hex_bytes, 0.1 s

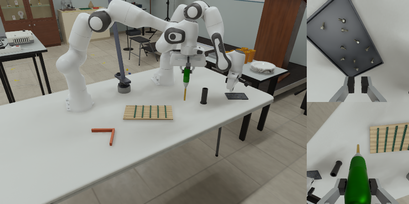R 196 485 1220, 0 100 0, -99 0 11, 36. L 576 730 1479, -3 100 -3, -54 -4 -84, 11. Camera 786, 0 49 87, 100 0 0

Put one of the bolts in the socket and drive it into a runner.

801800800800800800FEB8057F2860809800812DD5
